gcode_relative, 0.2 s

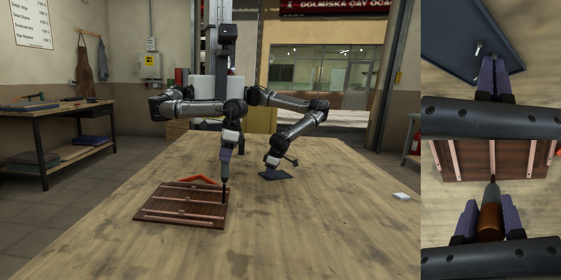R 621 -140 963, -5 -17 -98, -96 28 1, 30. L 406 170 779, -13 -16 -98, 74 -67 1, 2. Base. Camera 1402 -413 1235, -93 26 -25, 26 96 2

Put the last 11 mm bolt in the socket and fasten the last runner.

T1 G91 G1 X-3.0 Y0.8 Z3.9 A-0.3 B-0.9 C0.0 S0.2
T2 G91 G1 X0.0 Y0.0 Z0.0 A0.0 B0.0 C0.0 S0.0
